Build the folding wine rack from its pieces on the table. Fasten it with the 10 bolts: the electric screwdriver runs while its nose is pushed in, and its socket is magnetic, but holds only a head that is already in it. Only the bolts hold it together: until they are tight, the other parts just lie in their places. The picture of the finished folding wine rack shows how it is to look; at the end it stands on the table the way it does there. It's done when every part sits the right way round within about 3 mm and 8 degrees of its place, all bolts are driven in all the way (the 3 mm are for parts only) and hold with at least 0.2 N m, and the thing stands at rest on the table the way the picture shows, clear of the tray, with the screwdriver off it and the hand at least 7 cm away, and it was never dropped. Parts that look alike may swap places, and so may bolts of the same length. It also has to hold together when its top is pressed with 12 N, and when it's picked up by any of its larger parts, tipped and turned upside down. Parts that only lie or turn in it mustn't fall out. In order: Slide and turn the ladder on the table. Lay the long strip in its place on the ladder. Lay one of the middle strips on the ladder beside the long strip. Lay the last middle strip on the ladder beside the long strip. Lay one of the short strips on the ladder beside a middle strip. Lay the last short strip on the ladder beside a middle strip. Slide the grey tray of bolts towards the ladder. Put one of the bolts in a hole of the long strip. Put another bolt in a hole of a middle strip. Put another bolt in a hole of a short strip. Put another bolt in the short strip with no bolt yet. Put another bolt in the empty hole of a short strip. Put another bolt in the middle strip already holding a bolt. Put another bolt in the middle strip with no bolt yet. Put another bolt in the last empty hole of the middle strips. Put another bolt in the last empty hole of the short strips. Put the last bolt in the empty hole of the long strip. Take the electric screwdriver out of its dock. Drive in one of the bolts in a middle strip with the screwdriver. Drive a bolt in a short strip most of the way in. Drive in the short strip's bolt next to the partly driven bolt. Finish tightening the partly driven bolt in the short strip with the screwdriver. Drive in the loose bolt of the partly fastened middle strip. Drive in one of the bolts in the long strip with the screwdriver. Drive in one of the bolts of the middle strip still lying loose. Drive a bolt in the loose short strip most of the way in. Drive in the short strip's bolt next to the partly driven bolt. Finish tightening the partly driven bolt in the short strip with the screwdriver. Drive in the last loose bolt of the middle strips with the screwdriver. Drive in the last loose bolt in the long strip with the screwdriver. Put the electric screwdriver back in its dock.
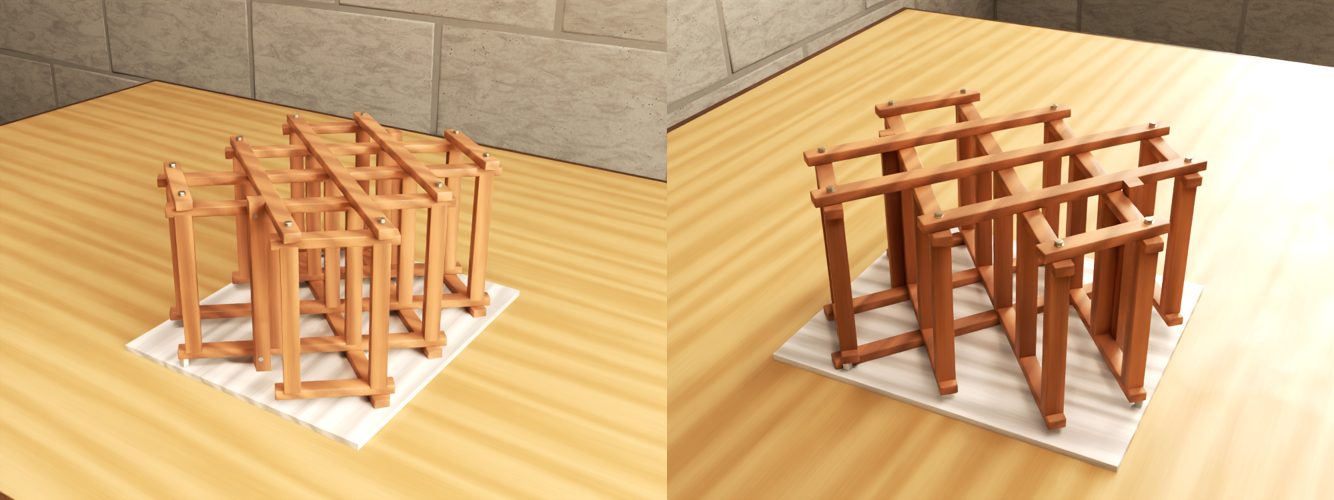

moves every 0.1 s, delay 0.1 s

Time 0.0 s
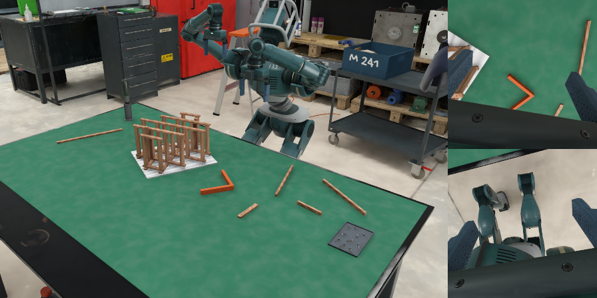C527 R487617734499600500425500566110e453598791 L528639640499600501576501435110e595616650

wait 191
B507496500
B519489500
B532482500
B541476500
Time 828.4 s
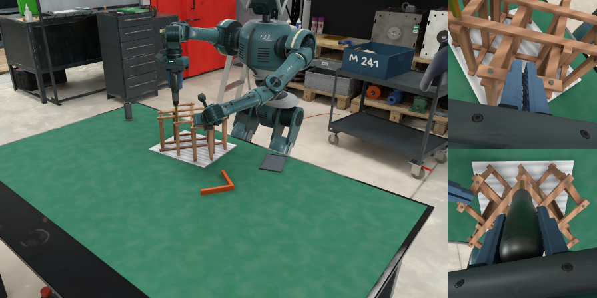C527 R447628642500600500407500537034e446585717 L474664634475552582596501528004e545626636

hold
R499505499
hold
R499505499
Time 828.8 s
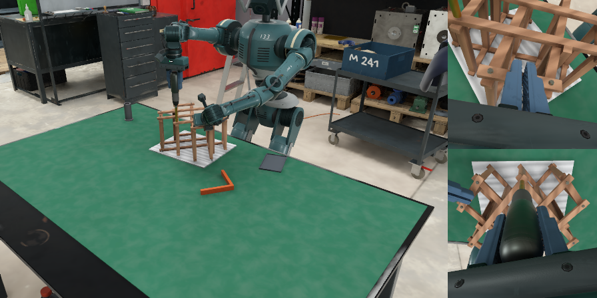C527 R447628642500600500407500537034e446585717 L474664634475552582596501528004e545626636

hold
hold
R499505499
hold
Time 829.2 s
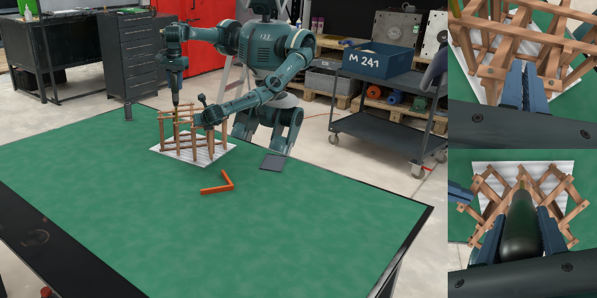C527 R447628642500600500407500537034e446585717 L474664634475552582596501528004e545626636

hold
R499505499
hold
hold
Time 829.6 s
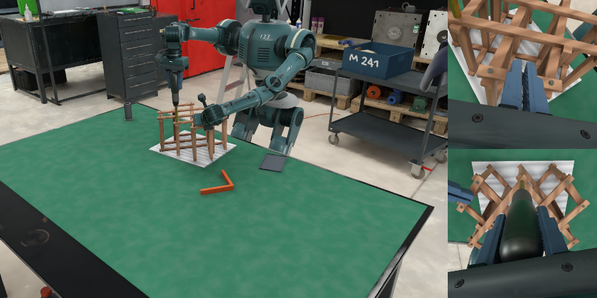C527 R447629642500600500407500536034e446585717 L474664634475552582596501528004e545626636

hold
hold
R500505499
hold
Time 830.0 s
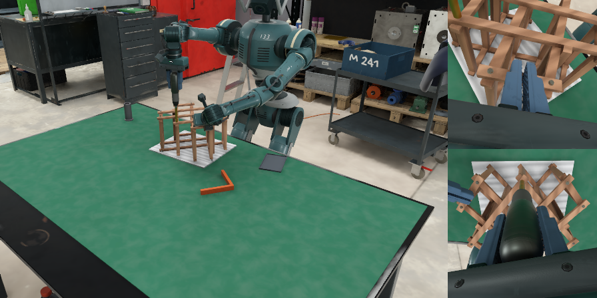C527 R447629642500600500407500537034e446585717 L474664634475552582596501528004e545626636

hold
hold
hold
hold
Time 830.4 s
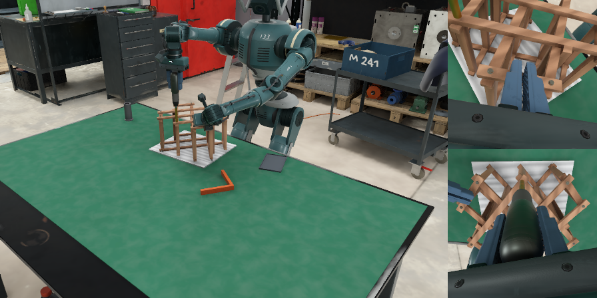C527 R448629642500600499407500537034e446585717 L474664634475552582596501528004e545626636

R499503499
R499493499
R499482499e505488499
R495483503
R490492507
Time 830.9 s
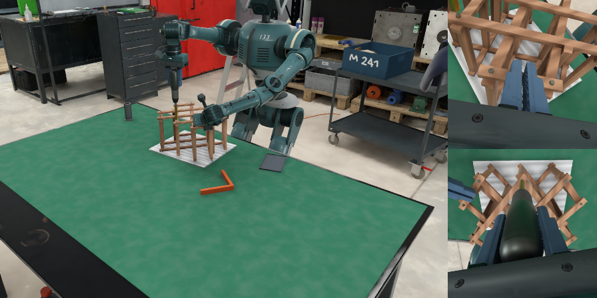C527 R447624643500600500407500537034e446582717 L474664634475552582596501528004e545626636

R482498512 L501505500
R477499516
R475500519
R475500518 L500506499
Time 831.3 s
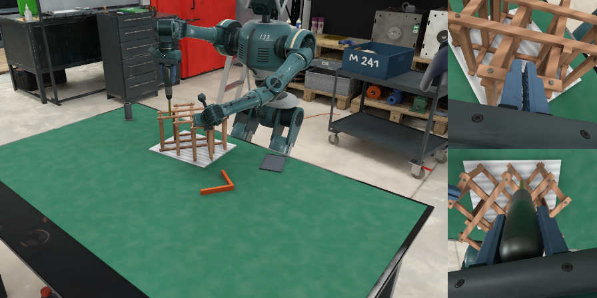C527 R437623650500600499407500537034e441583724 L474664634475552582596501528004e545627636

R479500515
R486500510 L501506500
R492500505
R497499501
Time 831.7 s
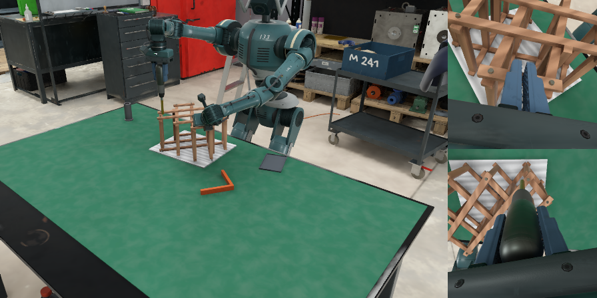C527 R431623655500600500407500537034e437583728 L474664634475552582596501528004e545627636

hold
hold
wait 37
Re501496501
R499500500
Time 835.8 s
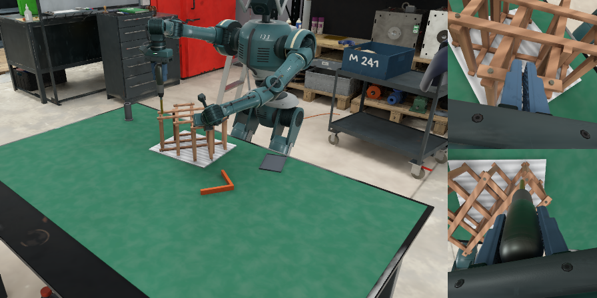C527 R430623654500600500407500537034e437583728 L474664634475552582596501528004e545627636

R498500500
R496502501
R495502502
R496502502
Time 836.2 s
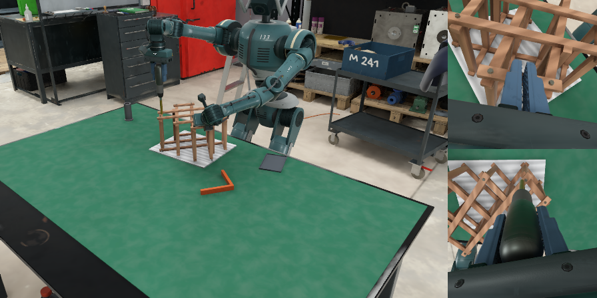C527 R429624655500600500407500537034e437583729 L474664634475552582596501528004e545627636

R497503501
R498503500
R499502500
R500502500
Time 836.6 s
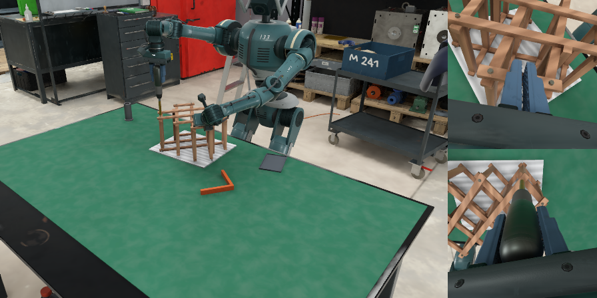C527 R428625655500600500407500537034e437584729 L474664634475552582596501528004e545627636

R500502499
R499502499
R499502499
R500502499
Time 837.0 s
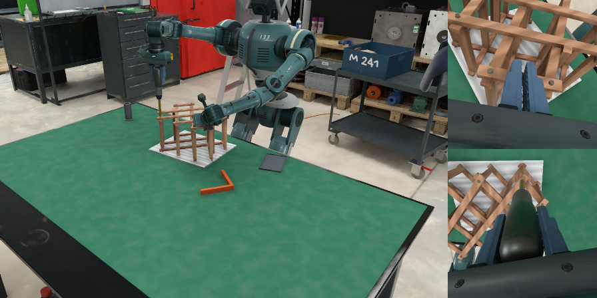C527 R428626655499600500407500537034e436584729 L474664634475552582596501528004e545627636

R500503499
hold
R500504499
R500505499
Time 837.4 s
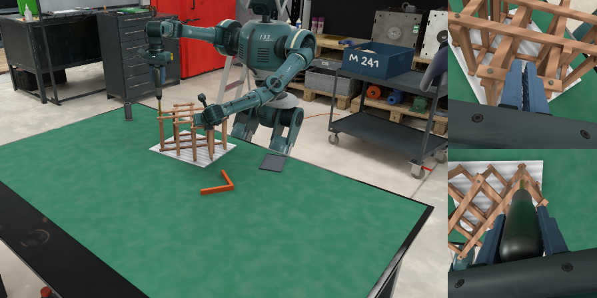C527 R428626655499600500407500537034e437584729 L474664634475552582596501528004e545627636

hold
R499504500
hold
hold
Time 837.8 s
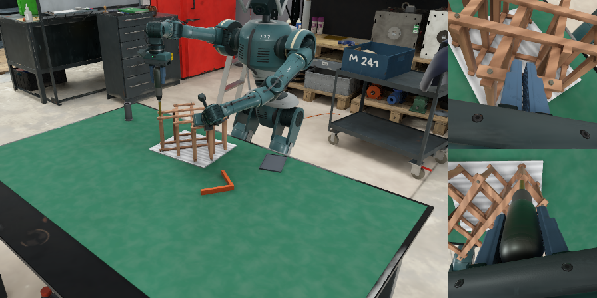C527 R428627656499600500407500537034e436584729 L474664634475552582596501528004e545627636

hold
R499505499
hold
hold
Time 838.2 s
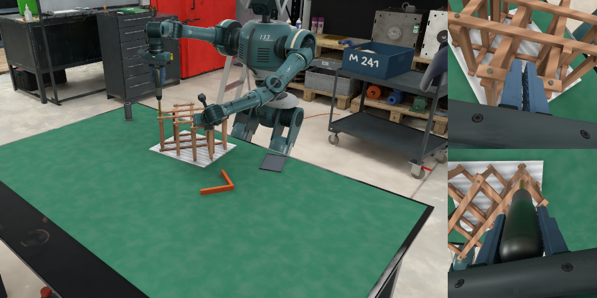C527 R428627655500600500407500537034e436585729 L474664634475552582596501528004e545627636

hold
R500505499
hold
hold
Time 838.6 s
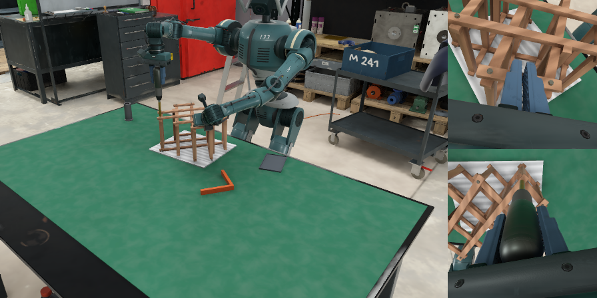C527 R428627655499600500407499537034e436585729 L474664634475552582596501528004e545627636

hold
hold
hold
hold
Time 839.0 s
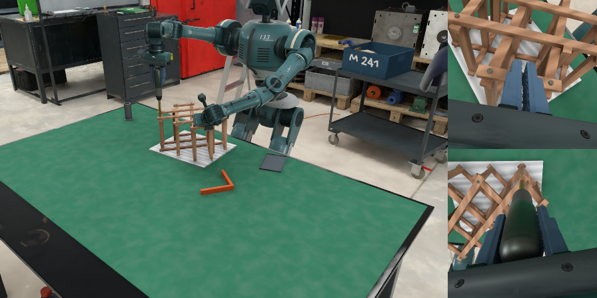C527 R428627655499600500407499537034e436585729 L474664634475552582596501528004e545627636

R499505499
hold
hold
hold
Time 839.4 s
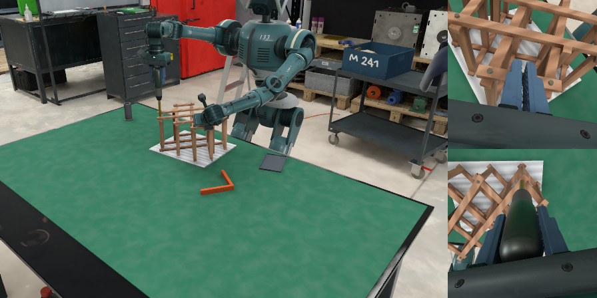C527 R428627655499600500407500537034e436585729 L474664634475552582596501528004e545627636

R500505499
hold
R499505499
hold
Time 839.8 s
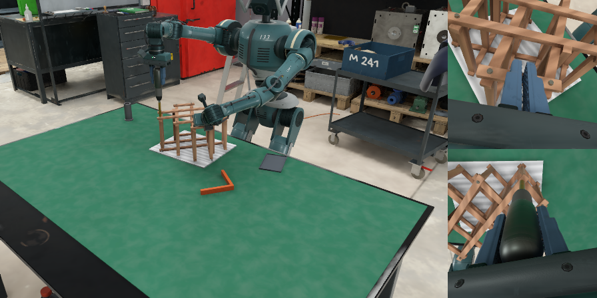C527 R428627655499600500407499537034e436585729 L474664634475552582596501528004e545627636

hold
R500505499
hold
hold
